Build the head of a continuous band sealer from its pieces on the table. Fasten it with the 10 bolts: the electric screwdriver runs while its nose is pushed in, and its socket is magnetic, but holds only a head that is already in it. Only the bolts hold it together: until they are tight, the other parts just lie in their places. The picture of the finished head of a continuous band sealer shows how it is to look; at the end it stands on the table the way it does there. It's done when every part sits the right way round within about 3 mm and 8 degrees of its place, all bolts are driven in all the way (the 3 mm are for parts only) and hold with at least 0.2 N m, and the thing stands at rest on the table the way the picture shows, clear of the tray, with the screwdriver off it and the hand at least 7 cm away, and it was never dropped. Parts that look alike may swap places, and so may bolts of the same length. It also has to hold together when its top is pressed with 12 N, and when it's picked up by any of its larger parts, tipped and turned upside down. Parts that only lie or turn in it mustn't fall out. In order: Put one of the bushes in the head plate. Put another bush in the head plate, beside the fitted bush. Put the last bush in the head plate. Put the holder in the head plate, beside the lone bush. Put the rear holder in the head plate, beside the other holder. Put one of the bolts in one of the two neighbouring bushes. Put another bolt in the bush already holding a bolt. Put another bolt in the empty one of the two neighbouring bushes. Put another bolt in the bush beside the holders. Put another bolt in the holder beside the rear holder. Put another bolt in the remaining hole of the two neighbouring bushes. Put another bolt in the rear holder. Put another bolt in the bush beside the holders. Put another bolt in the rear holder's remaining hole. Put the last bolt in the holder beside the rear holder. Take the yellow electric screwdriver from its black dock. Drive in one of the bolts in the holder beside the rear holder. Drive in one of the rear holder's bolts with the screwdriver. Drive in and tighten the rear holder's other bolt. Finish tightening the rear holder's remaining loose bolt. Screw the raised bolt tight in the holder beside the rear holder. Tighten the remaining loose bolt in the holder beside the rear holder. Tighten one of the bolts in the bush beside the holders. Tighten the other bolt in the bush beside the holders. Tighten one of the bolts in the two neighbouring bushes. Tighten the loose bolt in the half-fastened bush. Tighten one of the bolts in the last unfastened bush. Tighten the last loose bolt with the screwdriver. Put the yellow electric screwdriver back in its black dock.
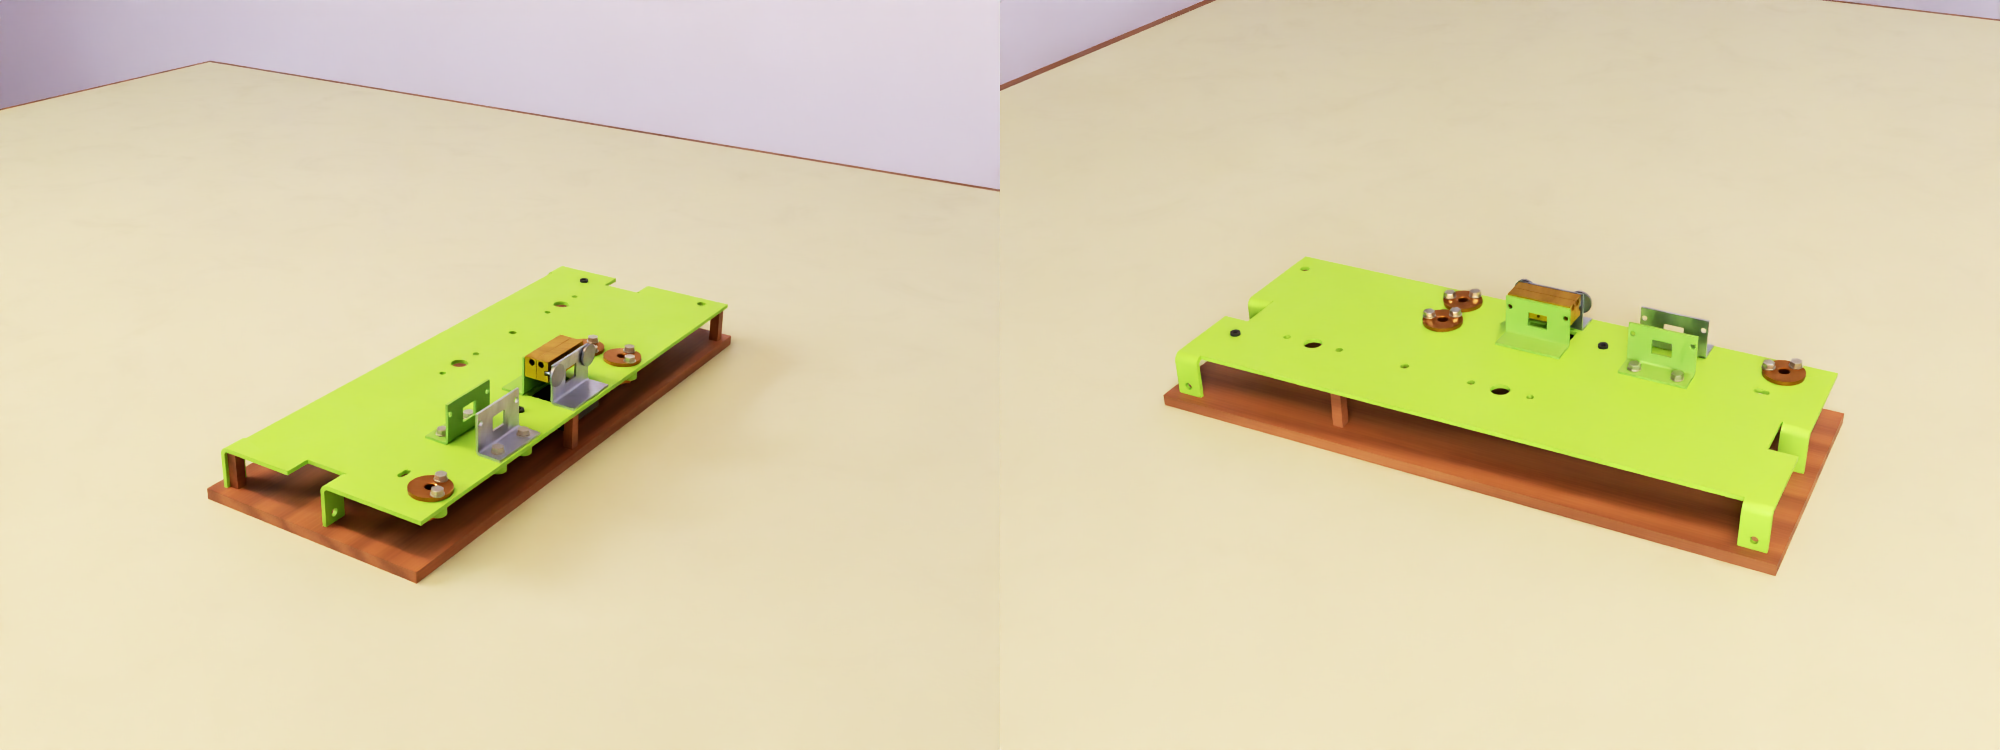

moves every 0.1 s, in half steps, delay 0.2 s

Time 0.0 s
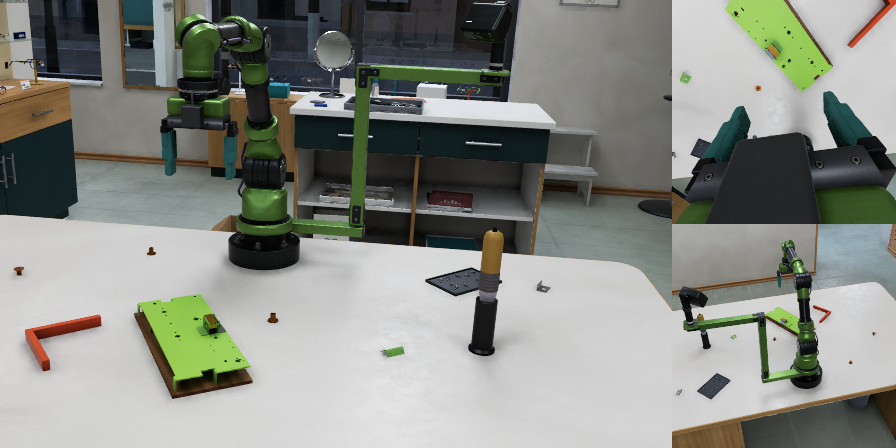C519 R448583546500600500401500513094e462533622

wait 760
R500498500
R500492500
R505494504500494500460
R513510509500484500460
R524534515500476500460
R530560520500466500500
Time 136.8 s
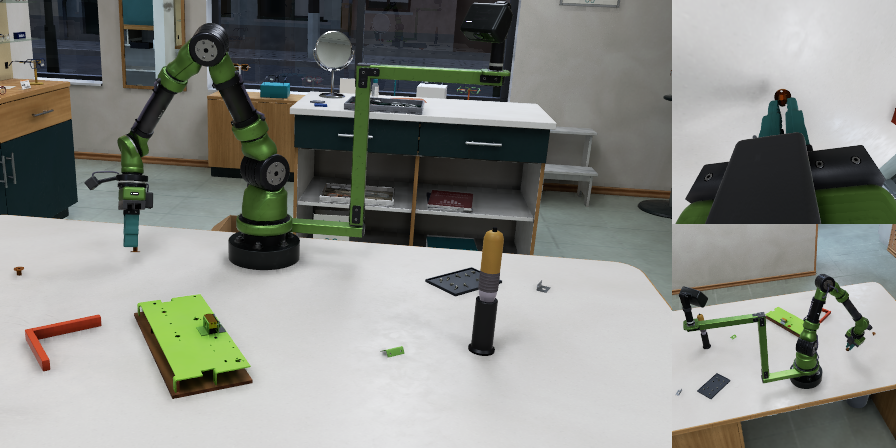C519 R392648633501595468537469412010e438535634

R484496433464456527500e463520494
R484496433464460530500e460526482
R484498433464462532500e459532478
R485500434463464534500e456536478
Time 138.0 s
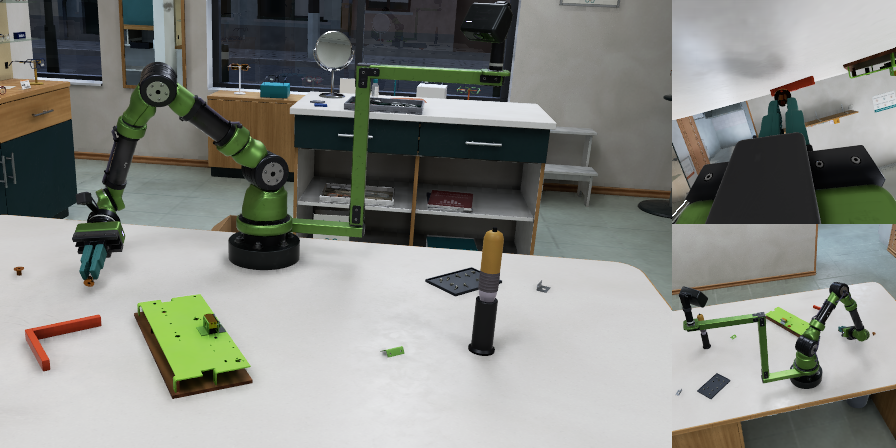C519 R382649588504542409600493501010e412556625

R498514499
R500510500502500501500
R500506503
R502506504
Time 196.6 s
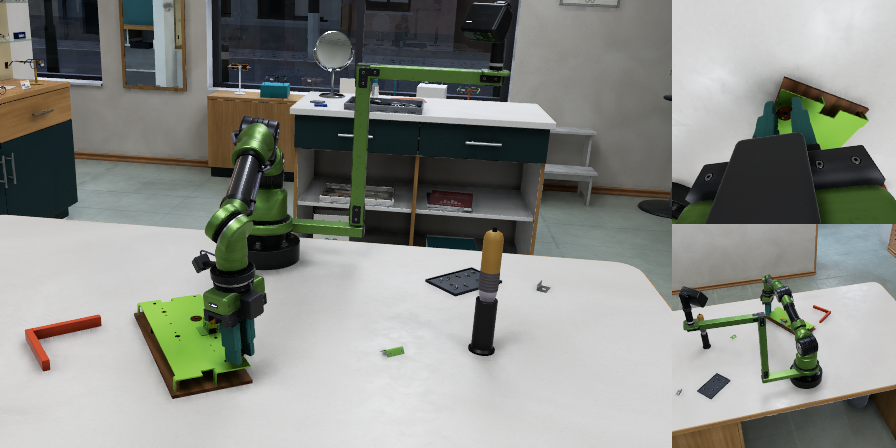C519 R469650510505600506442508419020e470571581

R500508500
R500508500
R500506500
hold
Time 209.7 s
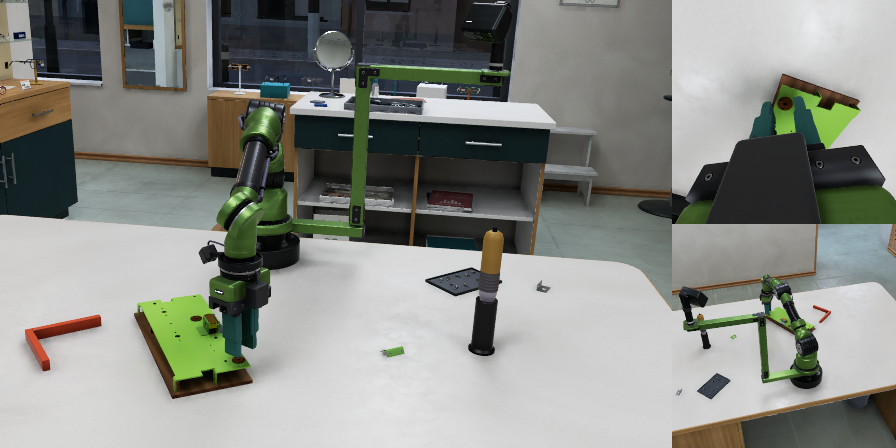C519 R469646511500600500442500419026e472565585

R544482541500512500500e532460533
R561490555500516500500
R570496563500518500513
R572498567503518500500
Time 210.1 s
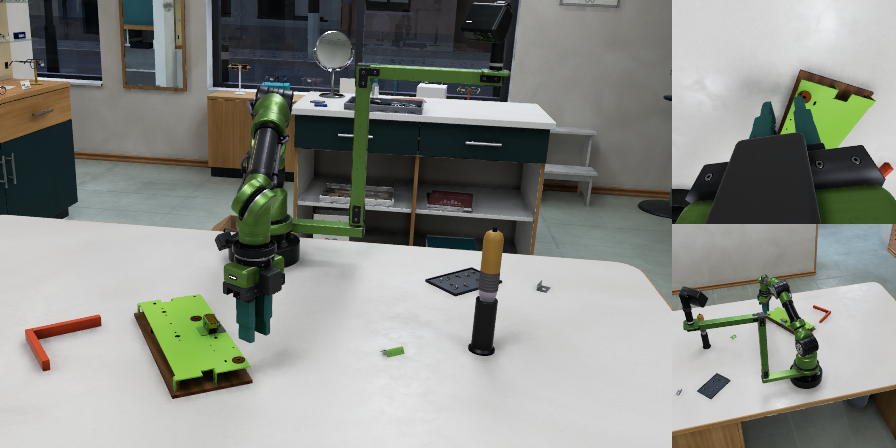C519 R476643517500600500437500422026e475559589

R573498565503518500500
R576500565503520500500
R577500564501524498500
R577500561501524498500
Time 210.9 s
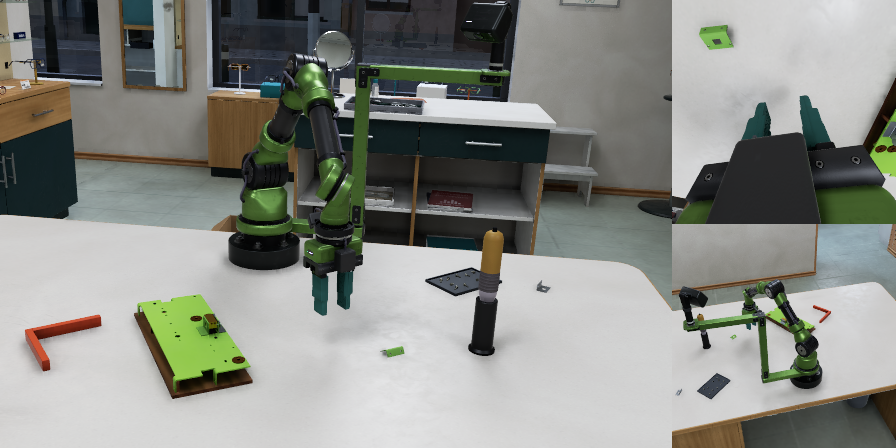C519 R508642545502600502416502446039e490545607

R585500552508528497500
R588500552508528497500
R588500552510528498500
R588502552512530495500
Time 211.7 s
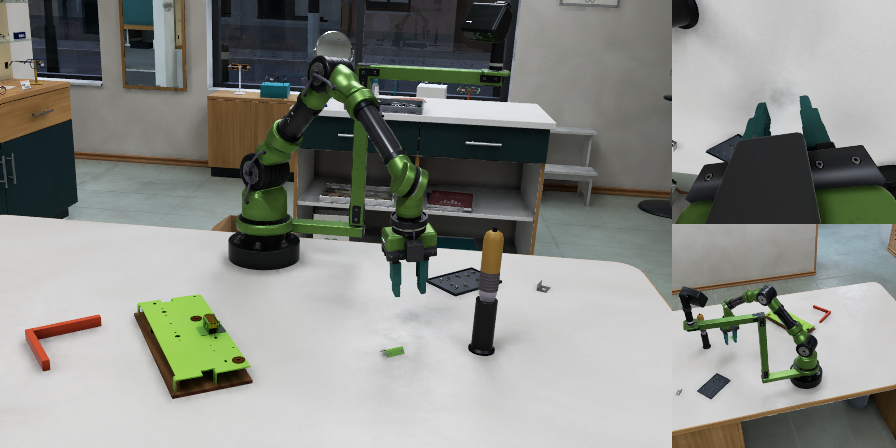C519 R546642568509599514401510488039e502546615

R581500559521528494500e510518485
R583502563524526494500
R581502562526524494500
R584502565528522492500e523528486
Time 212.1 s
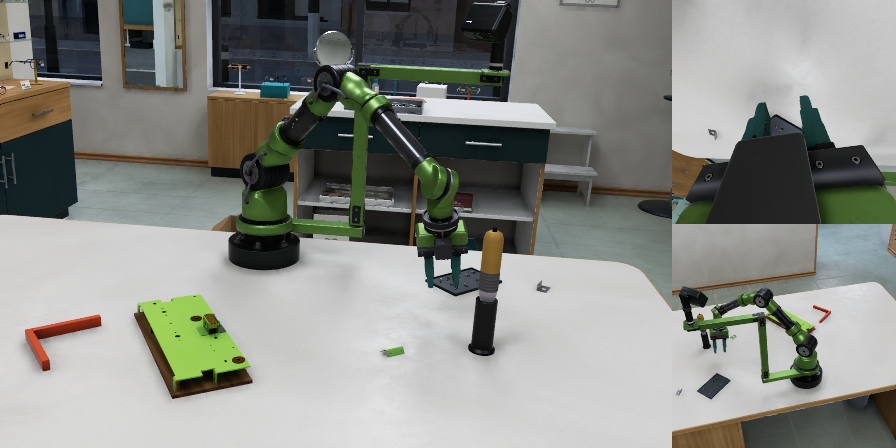C519 R564643581516595527401514510039e506550613

R584502562531522492500
R585502557532522493500e524540478
R588502557532520493500
R588504554532518493500e528552477
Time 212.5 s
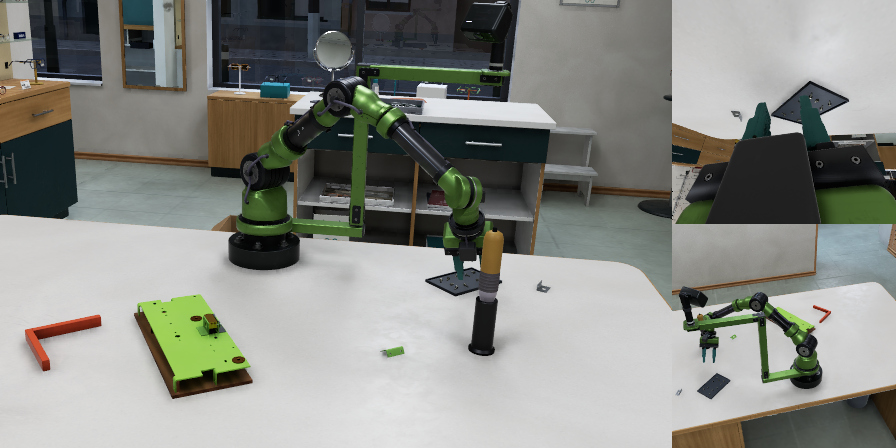C519 R582643594526586543405514529039e511556610

R589504553532516493500
R589506547532514493500e534570482
R591506547531514495500e537580484
R591508541528512495500e536592489
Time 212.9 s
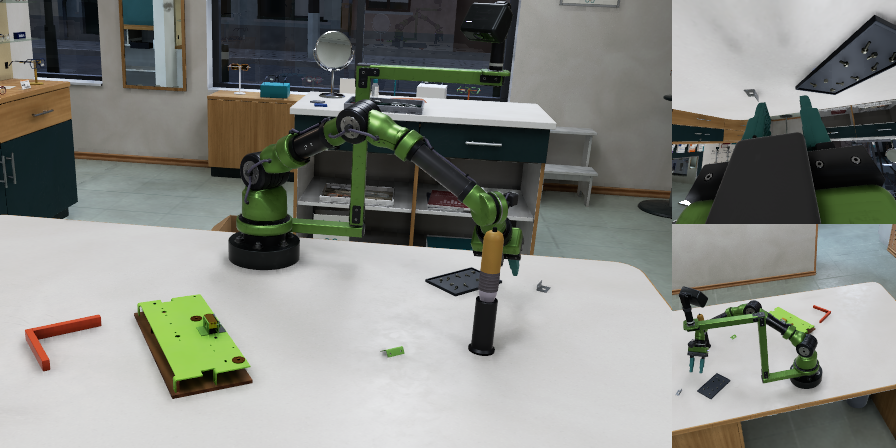C519 R599644605534575557410509542039e518567606

R582510536525510495500
R563516525518508497500e533584507
R541518517511504496500
R519518506
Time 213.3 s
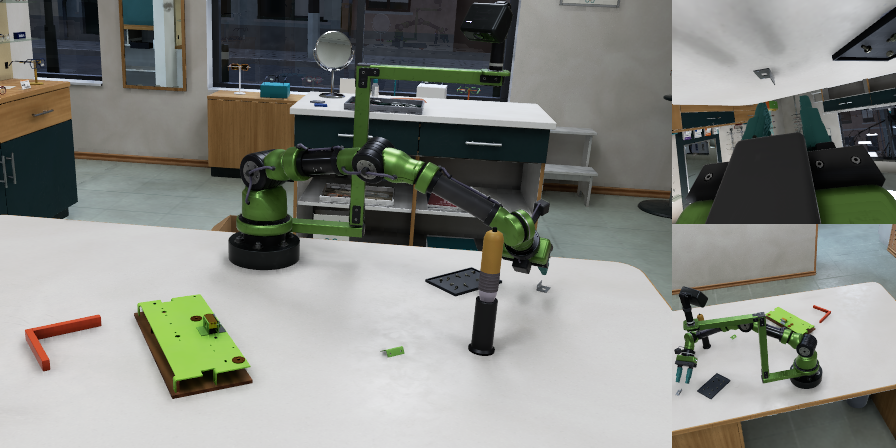C519 R620646615542559569414500552039e526587605

R504514501
hold
hold
hold
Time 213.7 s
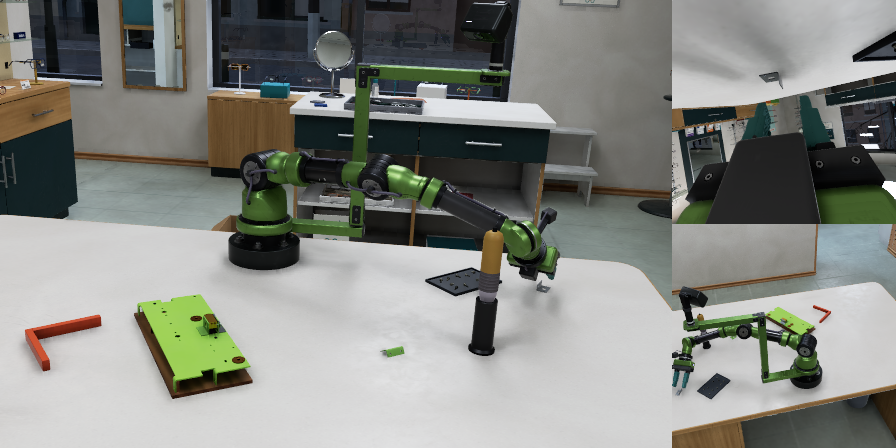C519 R623649617543556571415500553039e530596606

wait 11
R500502500
R502508501
R502516501
R500524503
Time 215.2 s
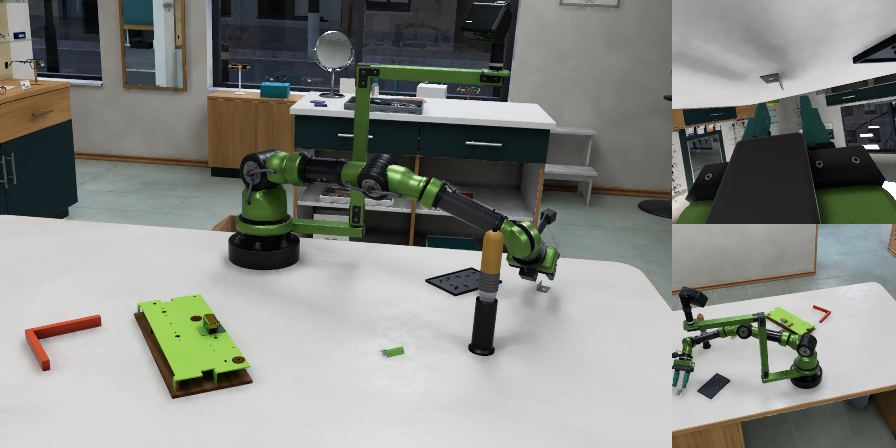C519 R623649616544556570415500553039e529596606

R500526503
R500522503
R500514500
R500506500
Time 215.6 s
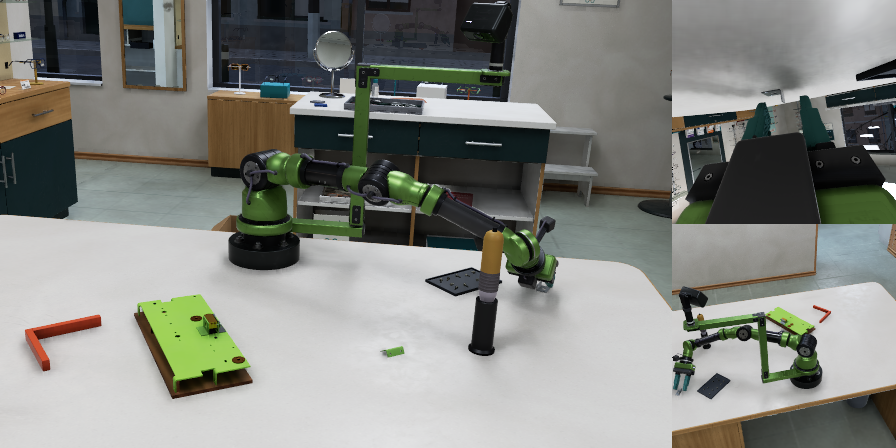C519 R623654617544556570415500553039e530599606

hold
R500500500500500500461
hold
hold
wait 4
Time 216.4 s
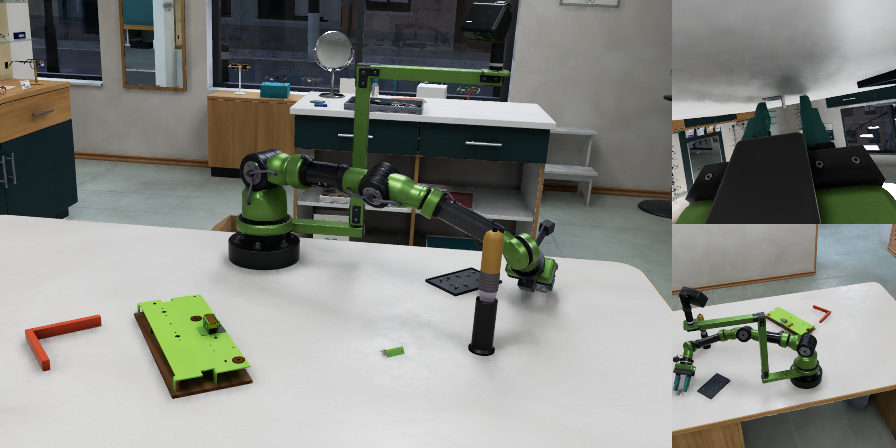C519 R623655617544556570415500553039e530600607

hold
hold
hold
hold
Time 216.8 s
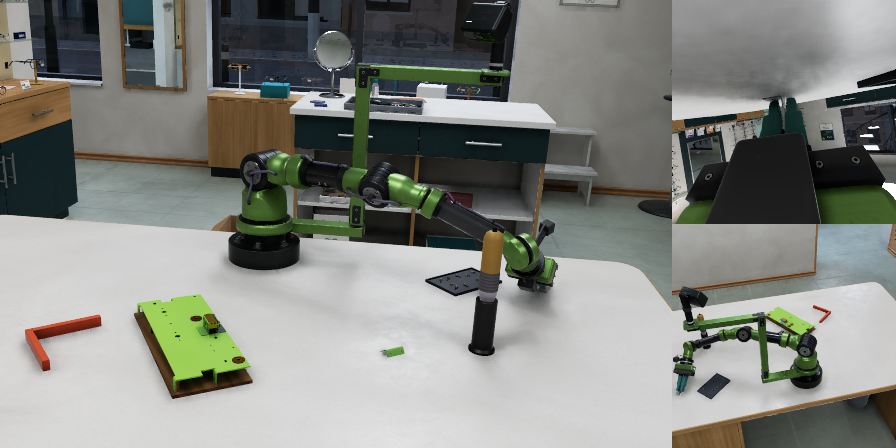C519 R623655617544556570415500553001e530600606

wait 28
R499494502502500501500
R496484502
R485468503503506508500
R466454505510514519500
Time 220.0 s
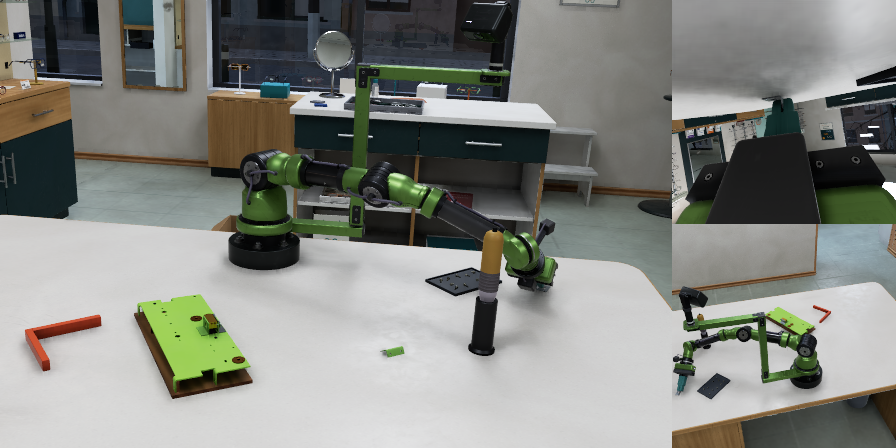C519 R623655617543556571415499553001e530600606

R442450506517522533500
R421456503520530544500
R409464495524534549500
R405472487525534553500e446422496
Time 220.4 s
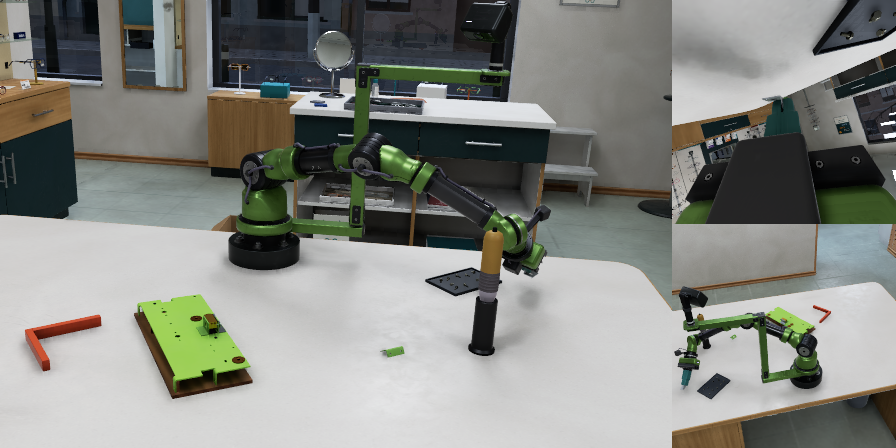C519 R614645618542557570424480562001e524584603

R405482479524536558500
R404488473522536561500
R407490470519536561500
R410494467517536563500
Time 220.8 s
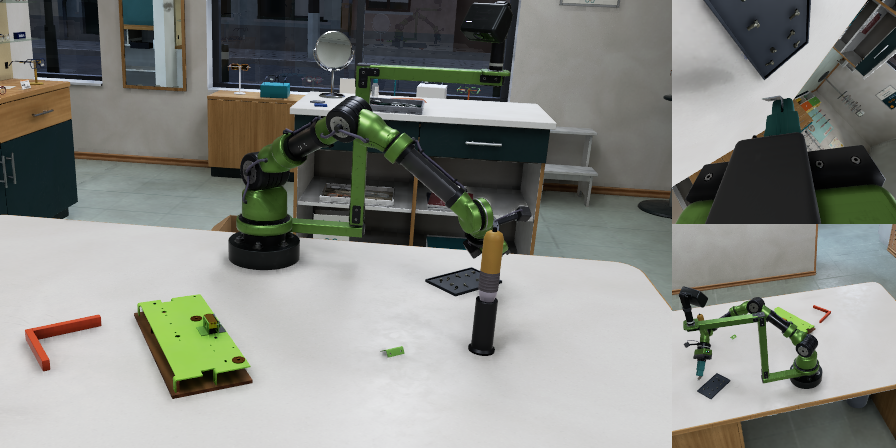C519 R594640615538561569459444572001e512566602

R412498467515536563500
R417500468512536563500
R421502466508538565500
R424504463505538565500
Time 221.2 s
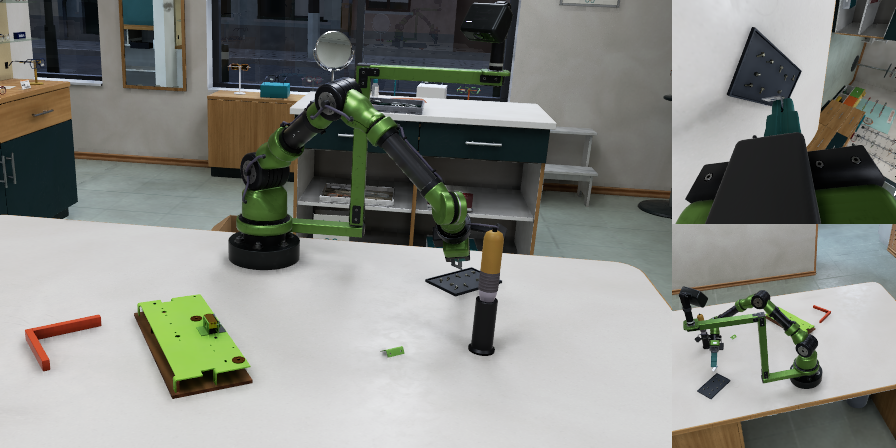C519 R574639608527568568509428569001e507556606

R426508457503538564500
R431512448499538562500
R437518438495540561500
R445524429493540560500
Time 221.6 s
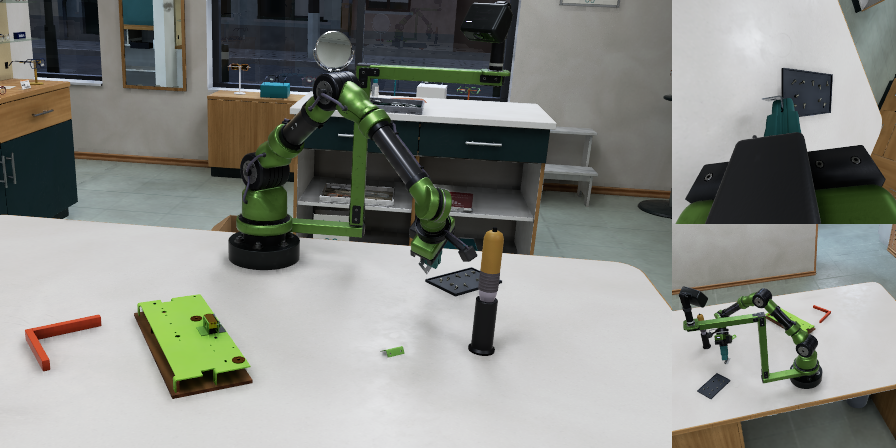C519 R558640599513575565559442556001e506553609

R453530420491538556500
R460536415490536552500
R469536420489530543500
R479534432490522533500
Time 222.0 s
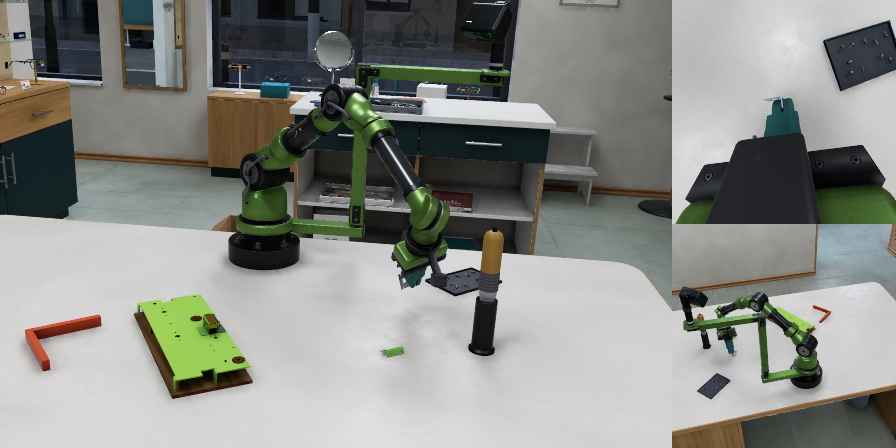C519 R546645583497581559591478535001e510558606

R488530453493514520500
R494526479496506507500
R498520493499502502500
R501514498
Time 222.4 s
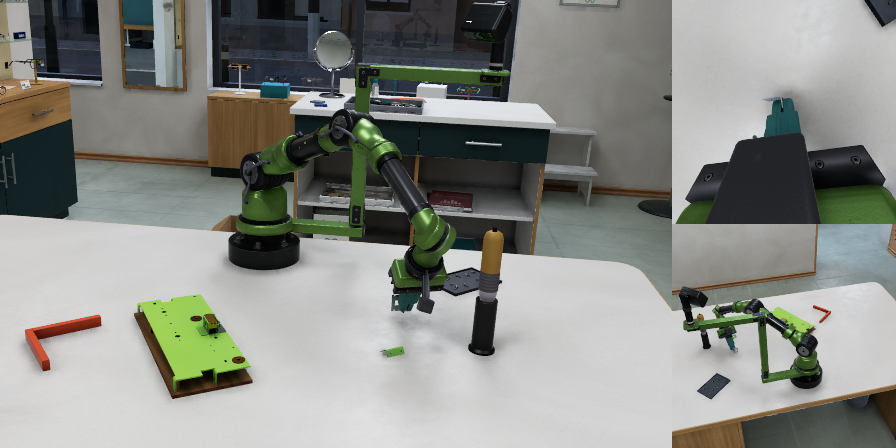C519 R542652571488582555598500522001e514571600

R500508500
hold
hold
hold
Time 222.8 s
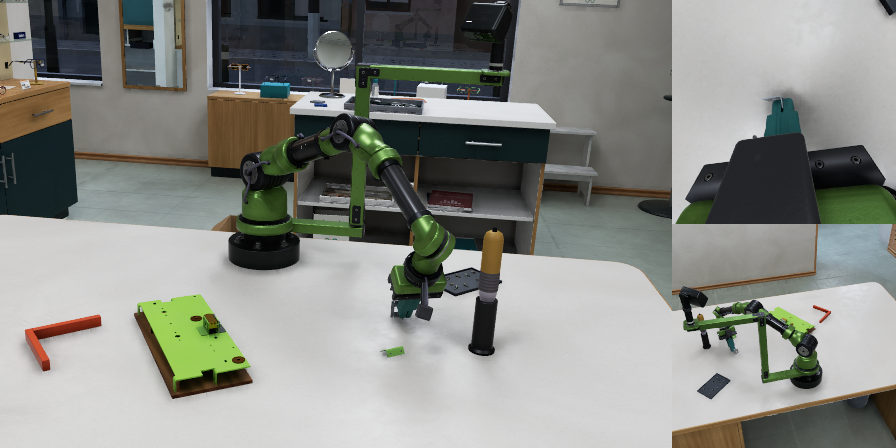C519 R542655570488583555598500521001e515573599

hold
hold
hold
hold
R500502500500500500520
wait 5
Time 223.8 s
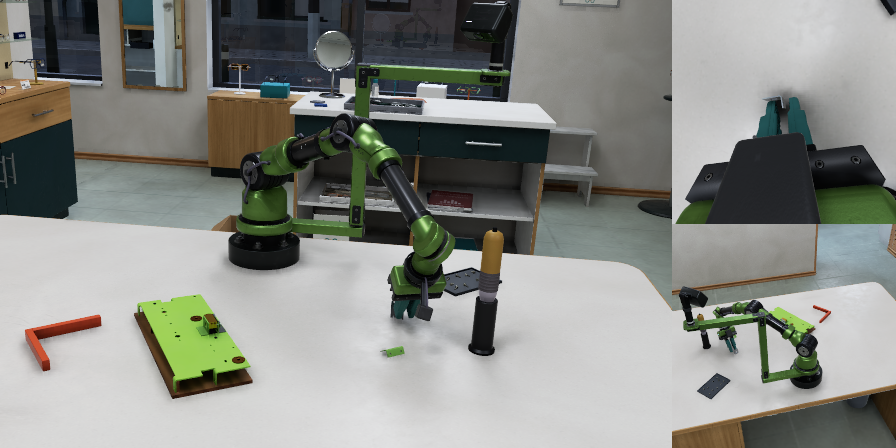C519 R542655570488583555598500521021e515573599

R500494500
R500484500
R500478500
R502474501
R502478501
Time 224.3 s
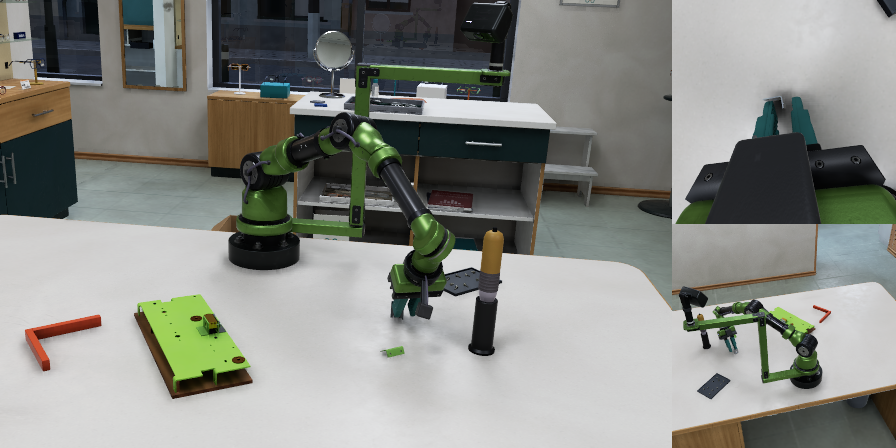C519 R542654570488583555598500521021e514572600

R500488500
hold
hold
hold
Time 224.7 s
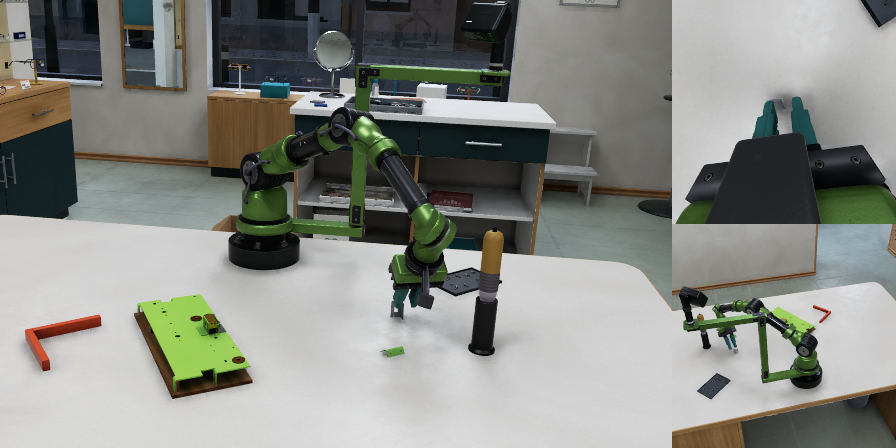C519 R542650571488583555598500521021e514570600

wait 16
R500496500
R500490500
R500482500500496494500
R499480502499490480500
R497482503499484465500
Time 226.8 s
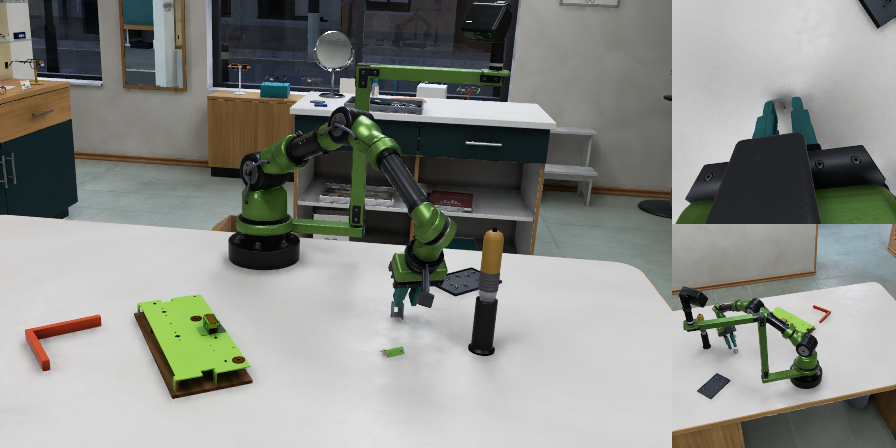C519 R542649571488583555598500521021e514569601

R496490502499478452500
R494496500496472444518e446458493
R494500500491470440500
R496500502487470439500
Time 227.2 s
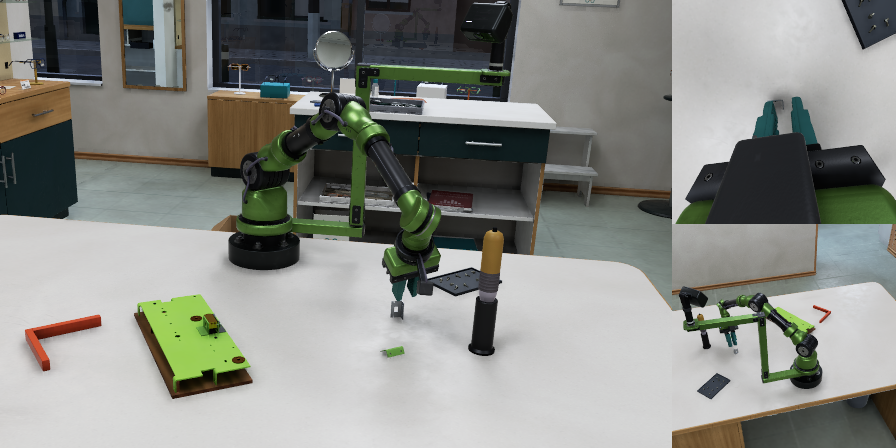C519 R542645571502584554592477532021e508562601

R495500503483472440500
R493500502480472443500
R496500502477472444500
R496500502473474442500
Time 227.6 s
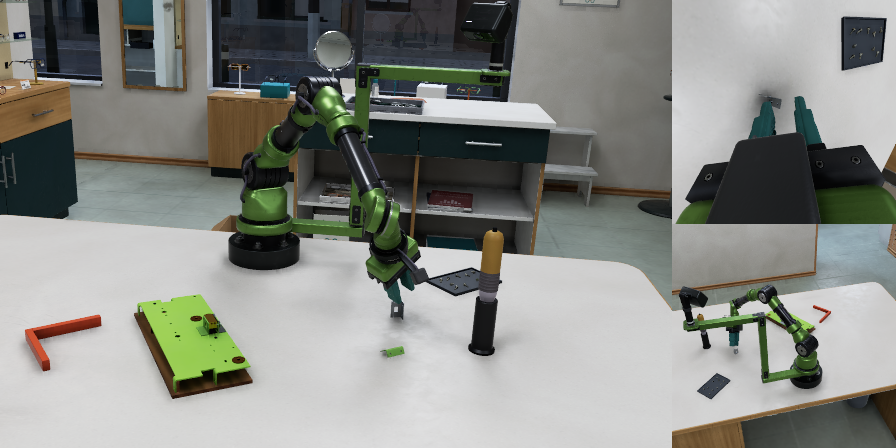C519 R541645571529582549564445554035e495554600

R495500503469476444500
R495500503465476446500
R496500502461478448500
R496500502459480449500
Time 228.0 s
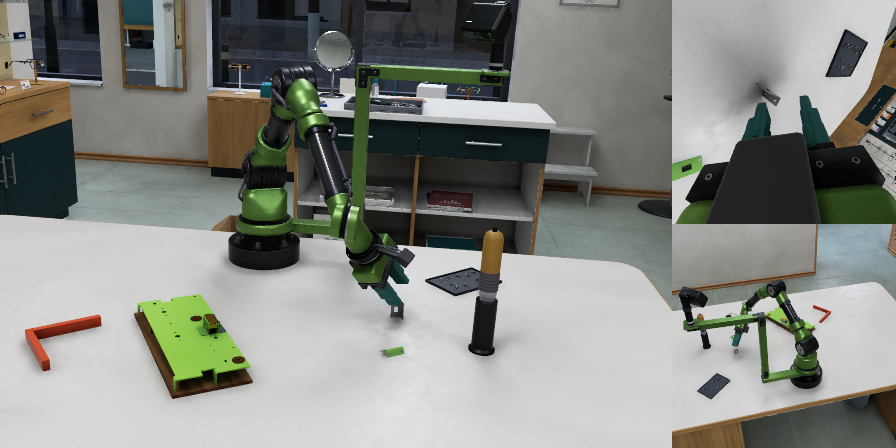C519 R540645572550575543531438573039e483550599

R495500503457482452500
R495500503454484452500
R495500503453486457500
R495504503456490462500
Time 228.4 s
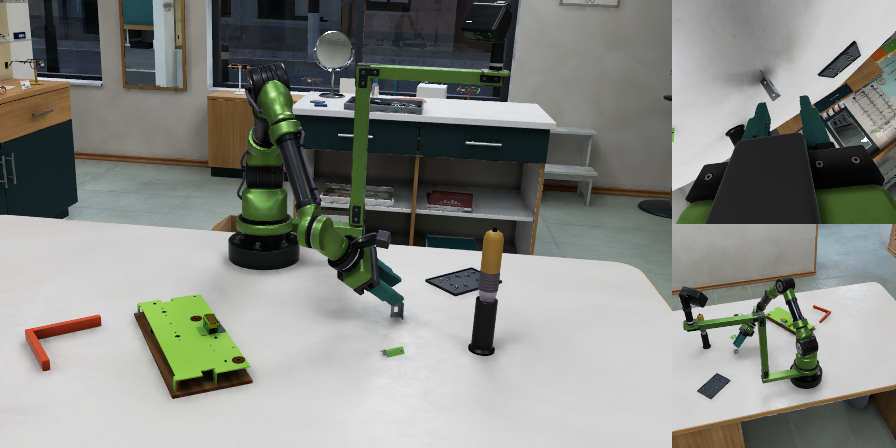C519 R539645572571562532497457590039e471550597

R496510502467492471500
R499514502479496482500
R500514500491498492500
R500512500
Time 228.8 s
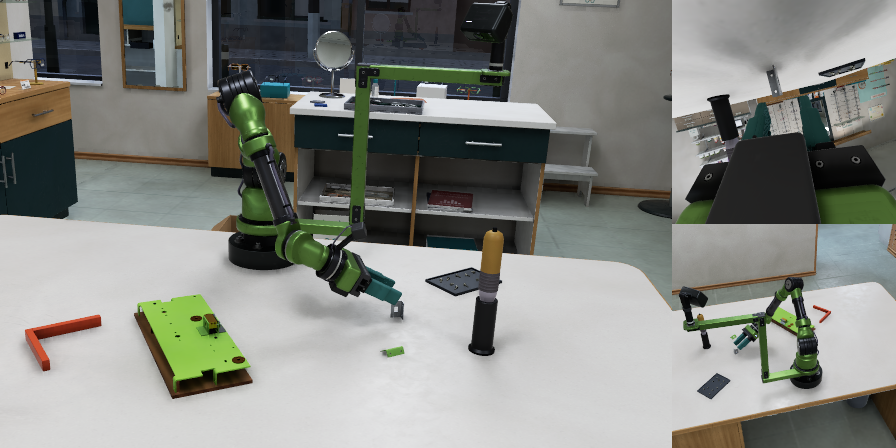C519 R538646573587546520480495598039e458555592

hold
hold
hold
hold
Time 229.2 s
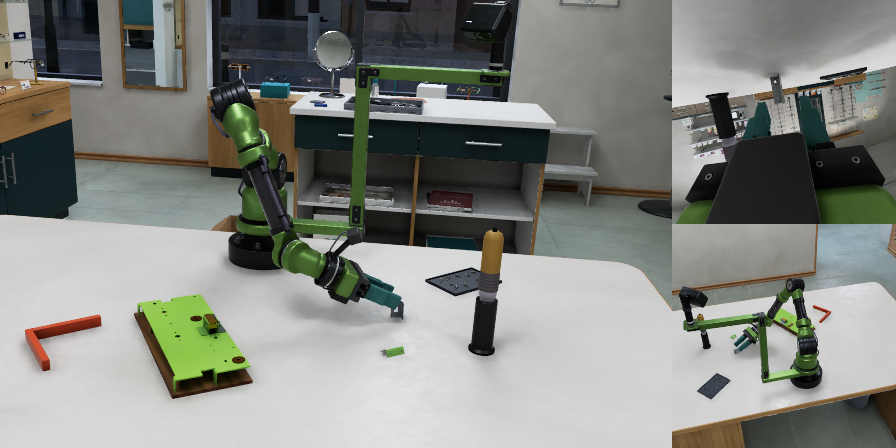C519 R538649573588543519480500598039e456558590

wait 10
R500502500
R500508500
R500516500
R500524500
R500526500
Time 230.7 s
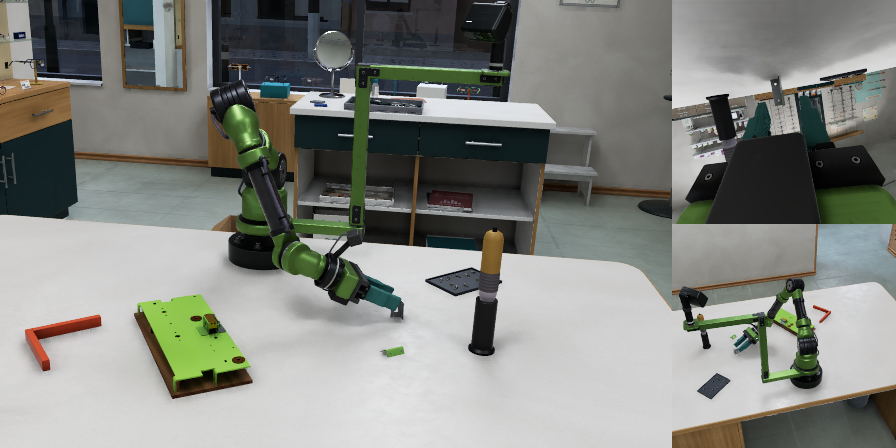C519 R538650573588544519479500598039e457558590

R500520500e492520488
R500514500
hold
R500502500499498502500
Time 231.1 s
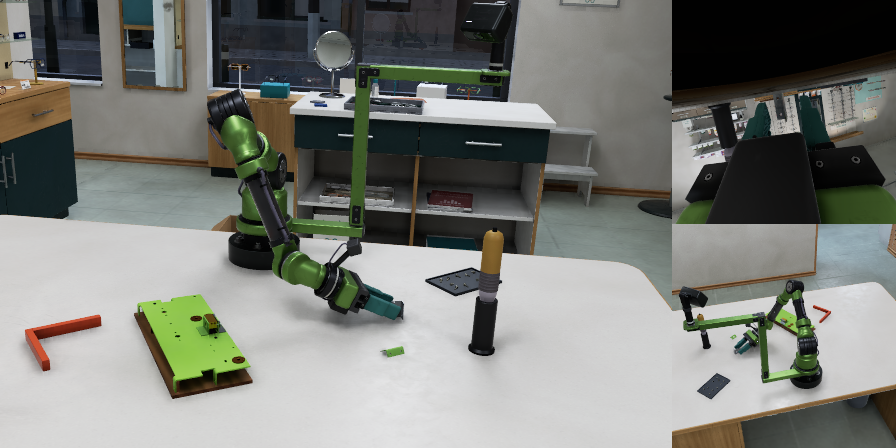C519 R538655573588543519479500598039e456562587

R500500500499498502461
R500500500500500500500
hold
hold
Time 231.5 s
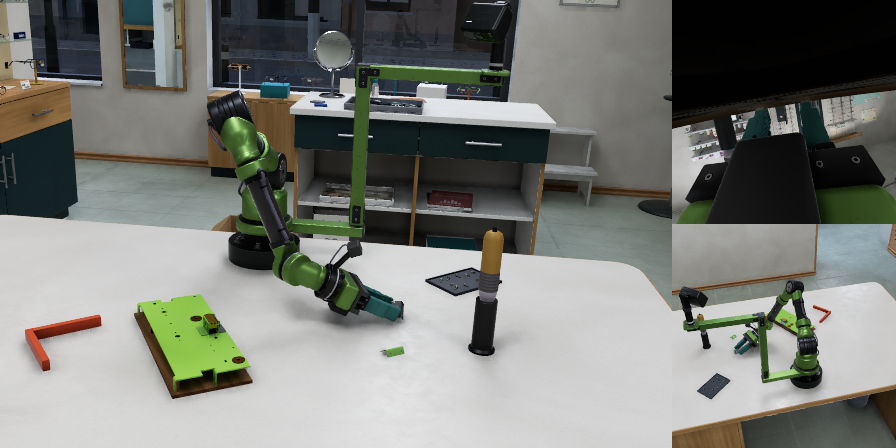C519 R538655573588544519479500598039e456563587

hold
hold
hold
hold
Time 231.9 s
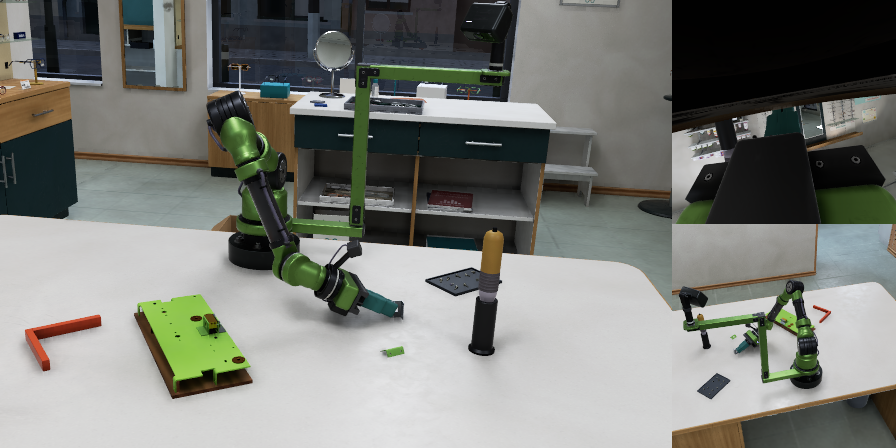C519 R538655573588544519479500598000e455563587

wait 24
R500496500
R498488499
R489480491490498502500
R477476478476494506500
R460478463461490509500
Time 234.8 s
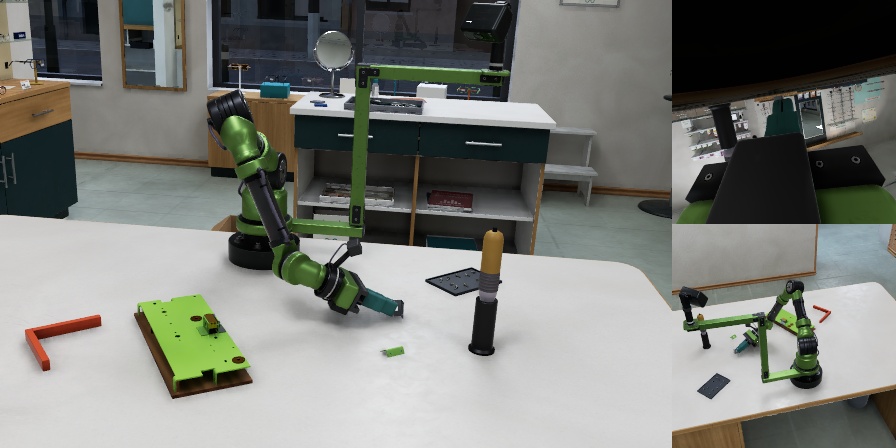C519 R537654573588544519479500598000e455562587

R444484449446484514500
R435488441439480519500
R430488440438478520500
R427488440438474523500
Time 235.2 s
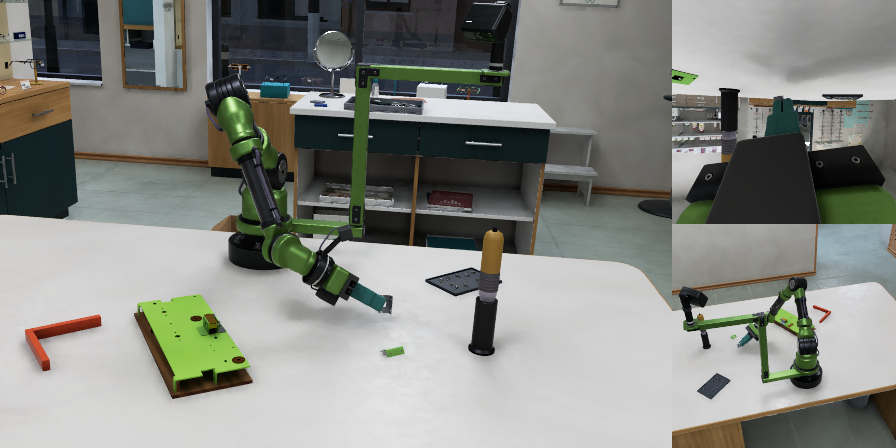C519 R529649565583554512471525592000e454554594

R425490440441472526500
R422490443444470528500
R421490445445468530500
R419488446449466532500
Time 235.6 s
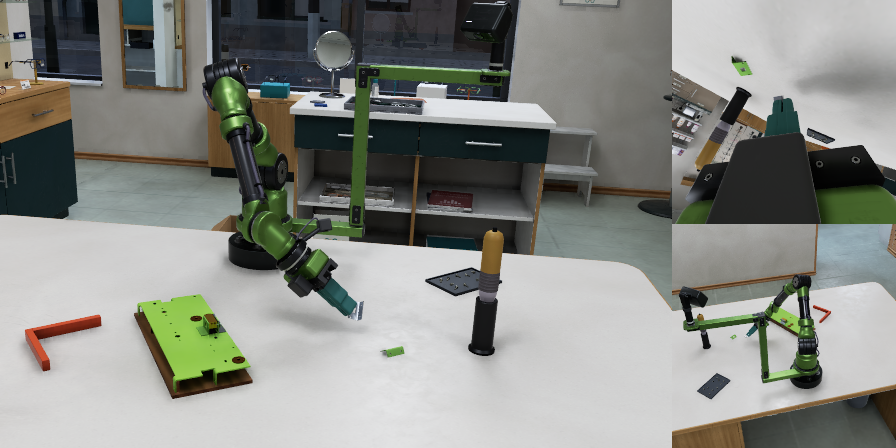C519 R514647553572570498449555566000e452548600

R417488447452466535500
R417488449453464536500
R414490452456462539500
R413492454459460541500
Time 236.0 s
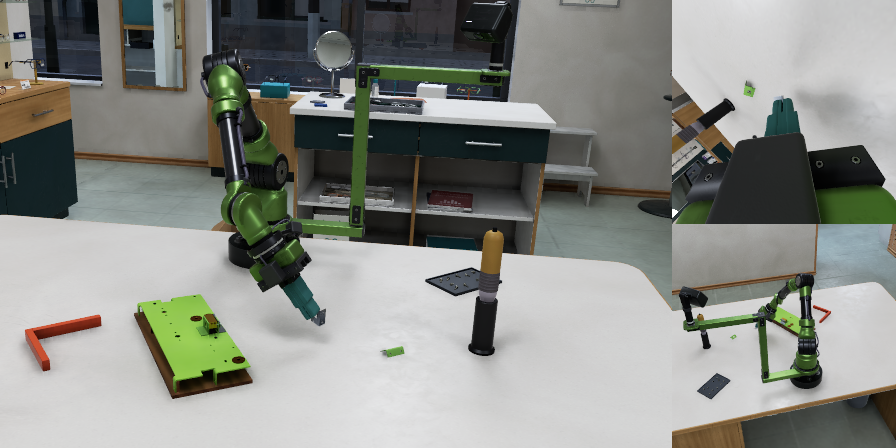C519 R496645541556581484423558526000e450544605

R410492454461460543500
R412492458465460544500
R416494462471462543500
R434502469477470536500
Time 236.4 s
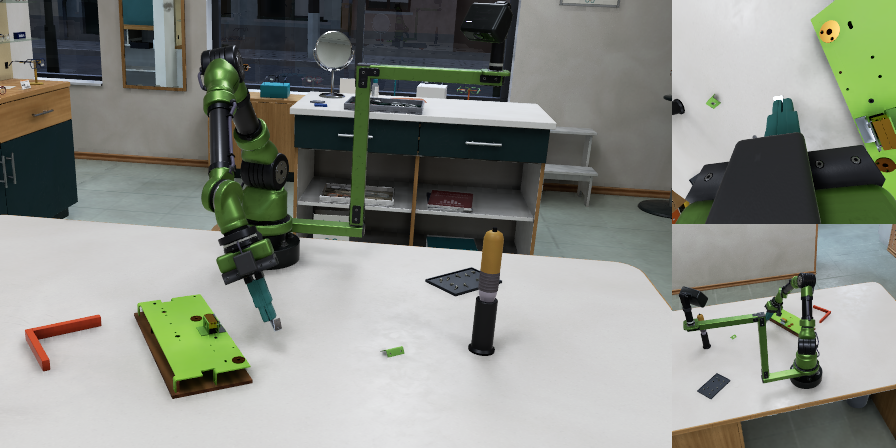C519 R480643532539588472408538489000e449543608

R456514481485480524500
R477520490492490512500
R491520498
R498514499
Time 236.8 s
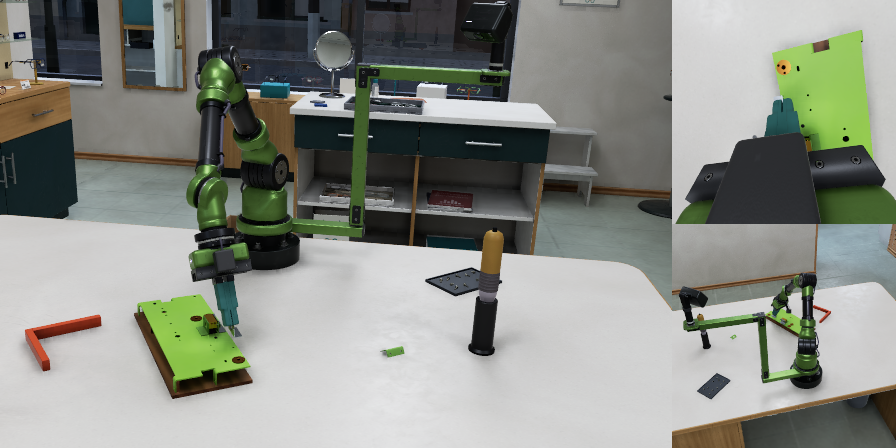C519 R463643524522590462409504459000e448544608

R500506500
hold
hold
hold
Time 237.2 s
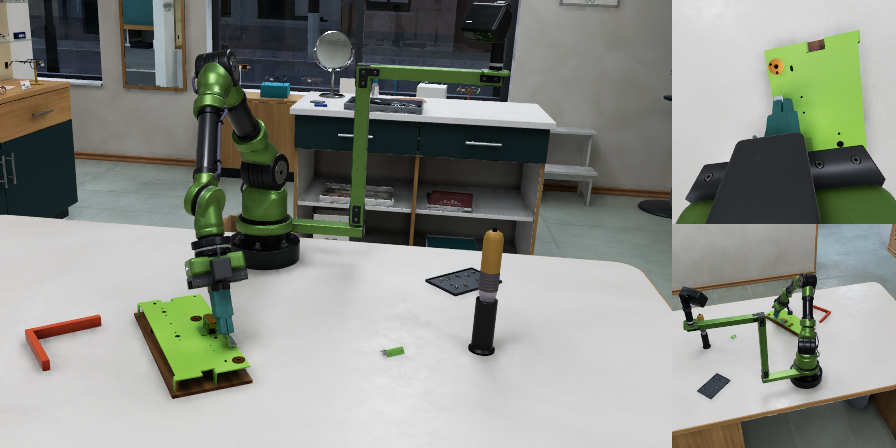C519 R461646524521590461409503458000e447545606

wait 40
R500502500
R500506500499500502500
R502510501
hold
hold
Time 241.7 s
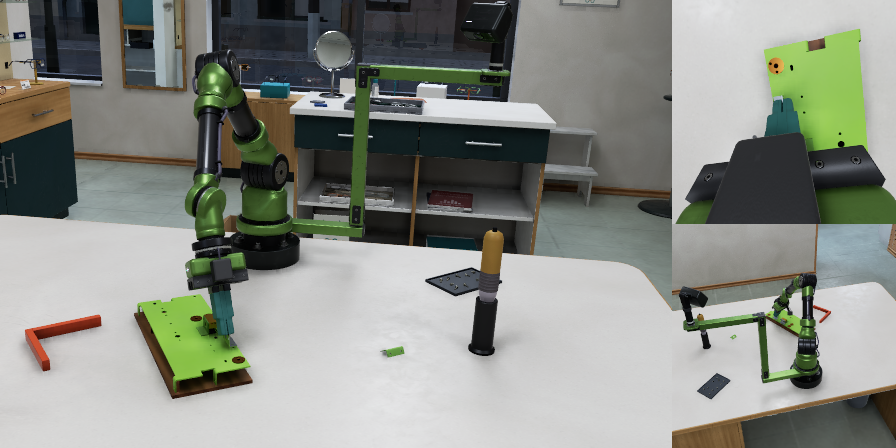C519 R461647524520590460409502458000e447545606

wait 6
R501502498
R500504500
R500504500
hold
